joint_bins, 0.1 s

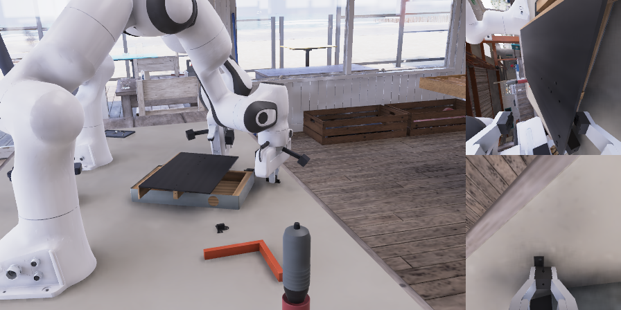R joints 34 44 -4 103 5 33 65, 619 -36 20, 0 0 -100, -62 -78 0, 0. L joints 54 39 -41 126 87 95 -69, 458 80 93, -41 -84 -35, 13 33 -94, 76. Camera 260 -1189 486, 19 93 -31, 98 -21 -4

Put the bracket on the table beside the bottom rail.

125 128 132 128 123 128 132 0 128 128 128 128 128 128 128 243
